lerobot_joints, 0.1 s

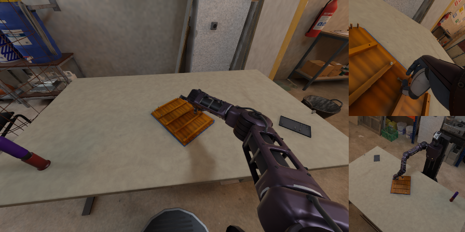R joints 73 26 -83 63 39 -77 91, 656 -201 31, 4 4 -100, 68 -73 0, 6, tips 14 26 90, 15 52 92, 5 36 62, -8 34 55, -18 33 50. Torso joints 581. Base. Head -5 45. Camera 132 -9 544, 70 -6 -71, -9 -100 0
{"j1.pos": 73.0, "j2.pos": 26.4, "j3.pos": -83.2, "j4.pos": 62.5, "j5.pos": 39.4, "j6.pos": -77.0, "j7.pos": 91.1, "grip.pos": 7, "thumb_x.pos": 14.4, "thumb_y.pos": 26.2, "thumb_z.pos": 90.4, "index_x.pos": 15.0, "index_y.pos": 52.4, "index_z.pos": 91.5, "middle_x.pos": 5.4, "middle_y.pos": 36.2, "middle_z.pos": 62.2, "ring_x.pos": -8.2, "ring_y.pos": 33.7, "ring_z.pos": 55.3, "little_x.pos": -17.9, "little_y.pos": 32.5, "little_z.pos": 49.7, "t1.pos": 581.2, "forward.pos": 0.0, "left.pos": 0.0, "turn_left.pos": 0.0, "pan.pos": -5.2, "tilt.pos": 45.5}

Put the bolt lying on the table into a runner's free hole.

{"j1.pos": 73.3, "j2.pos": 25.2, "j3.pos": -84.0, "j4.pos": 60.8, "j5.pos": 39.5, "j6.pos": -76.9, "j7.pos": 91.5, "grip.pos": 6, "thumb_x.pos": 14.3, "thumb_y.pos": 26.2, "thumb_z.pos": 90.4, "index_x.pos": 15.6, "index_y.pos": 52.4, "index_z.pos": 91.6, "middle_x.pos": 5.4, "middle_y.pos": 36.5, "middle_z.pos": 61.7, "ring_x.pos": -8.2, "ring_y.pos": 33.7, "ring_z.pos": 54.9, "little_x.pos": -17.9, "little_y.pos": 32.5, "little_z.pos": 49.8, "t1.pos": 582.4, "forward.pos": 0.0, "left.pos": 0.2, "turn_left.pos": 0.0, "pan.pos": -5.2, "tilt.pos": 45.5}
